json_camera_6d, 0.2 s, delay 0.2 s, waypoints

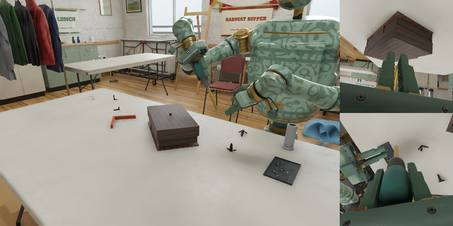R 130 -147 888, 36 93 -9, -45 26 86, 34. L 222 -5 840, -45 45 77, -79 20 -58, 7. Base. Camera 515, -1 -93 -36
{"right": {"position": [0.130, -0.147, 0.888], "rotation": [-0.818, 0.271, -0.507, -0.446, 0.257, 0.857], "gripper": 0.034}, "left": {"position": [0.222, -0.005, 0.840], "rotation": [0.415, 0.871, -0.264, -0.789, 0.199, -0.582], "gripper": 0.007}, "base": [0.000, 0.000, 0.000]}

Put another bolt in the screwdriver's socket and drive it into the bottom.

{"right": {"position": [0.070, -0.134, 0.893], "rotation": [-0.825, 0.252, -0.506, -0.510, 0.053, 0.858], "gripper": 0.024}, "left": {"position": [0.267, 0.023, 0.834], "rotation": [0.151, 0.815, -0.560, -0.915, -0.099, -0.391], "gripper": 0.009}, "base": [0.000, 0.001, 0.000]}
